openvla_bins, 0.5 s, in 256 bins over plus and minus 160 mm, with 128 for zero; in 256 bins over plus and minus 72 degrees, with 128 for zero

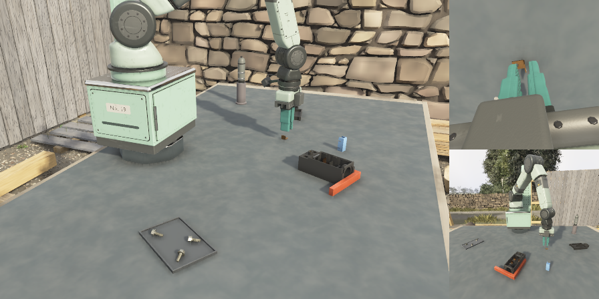R 200 -75 1241, 1 92 40, -54 34 -77, 14. Camera 476, -1 -92 -40

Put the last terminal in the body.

128 134 131 129 128 127 38
